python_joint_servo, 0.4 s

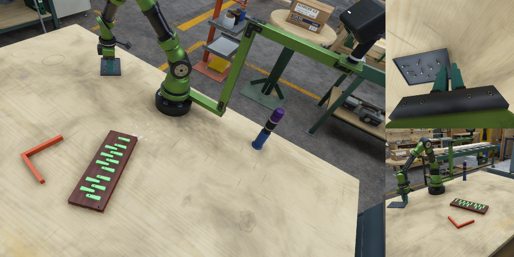R joints 45 28 -44 122 18 47 -77, 46 -342 803, 0 0 -100, 70 72 0, 13. Camera 654 378 1460, -62 -24 -74, -53 83 18
arm.servo_j([0.781, 0.490, -0.763, 2.132, 0.311, 0.828, -1.342])
arm.gripper.move(0.013)

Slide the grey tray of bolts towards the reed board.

arm.servo_j([0.792, 0.502, -0.750, 2.135, 0.330, 0.813, -1.349])
arm.gripper.move(0.009)
